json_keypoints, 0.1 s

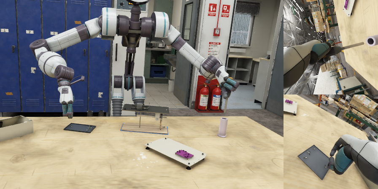R 635 -413 64, 0 12 -99, 100 -5 0, 0, tips 24 46 133, 28 71 136, 9 54 92. L 797 464 271, 57 72 -39, -80 60 -5, 0, tips 83 -118 98, 31 -52 97, 8 -53 87. Base. Camera 1966 -312 532, -95 20 -24, 19 98 6
{"right": {"points": [634.5, -427.2, 183.1, 624.9, -412.2, 64.0, 644.9, -413.3, 64.0], "thumb": [23.8, 45.9, 133.3], "index": [27.6, 70.8, 135.6], "middle": [8.8, 54.1, 92.4]}, "left": {"points": [729.0, 377.2, 318.2, 789.0, 470.1, 270.5, 805.0, 458.1, 271.5], "thumb": [83.5, -118.1, 98.0], "index": [31.1, -52.2, 96.9], "middle": [7.5, -53.0, 86.7]}, "base": [0.0, 0.0, 0.000]}

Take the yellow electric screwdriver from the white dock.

{"right": {"points": [634.3, -427.1, 183.2, 624.7, -412.1, 64.1, 644.7, -413.2, 64.1], "thumb": [24.3, 46.2, 132.9], "index": [27.4, 70.2, 135.5], "middle": [8.8, 54.2, 92.6]}, "left": {"points": [729.6, 377.2, 324.4, 789.5, 469.9, 276.2, 805.5, 458.0, 277.2], "thumb": [83.0, -117.9, 98.6], "index": [31.2, -51.7, 92.4], "middle": [7.5, -54.4, 81.0]}, "base": [0.1, 0.0, 0.000]}
